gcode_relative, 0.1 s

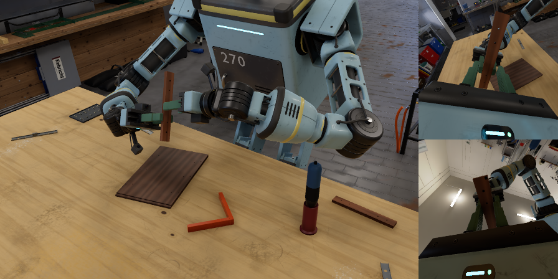R 486 0 300, 0 94 34, -87 17 -47, 25. L 476 35 337, 0 -94 -34, -87 17 -46, 40. Base. Camera 1218 771 836, -66 -56 -50, -63 78 -3

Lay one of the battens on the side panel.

T1 G91 G1 X0.0 Y0.0 Z0.0 A0.0 B0.0 C0.0 S0.4
T2 G91 G1 X-1.3 Y-5.4 Z-0.9
